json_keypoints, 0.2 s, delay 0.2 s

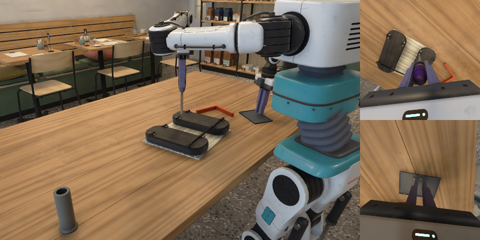R 414 -176 33, 3 14 -99, -98 21 0, 15. L 521 205 205, 0 1 -100, 87 -50 0, 32. Base. Camera -483 880 565, 76 -51 -40, -55 -83 0
{"right": {"points": [410.5, -192.6, 151.5, 431.4, -179.8, 32.7, 397.2, -172.3, 32.7]}, "left": {"points": [520.1, 203.7, 324.7, 543.2, 192.0, 204.6, 498.0, 217.8, 204.7]}, "base": [0.0, 0.0, 0.000]}

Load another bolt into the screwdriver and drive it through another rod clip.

{"right": {"points": [408.5, -199.9, 138.7, 426.9, -186.6, 19.9, 397.6, -180.1, 19.9]}, "left": {"points": [520.0, 203.7, 325.6, 529.1, 199.9, 205.6, 511.8, 209.8, 205.7]}}
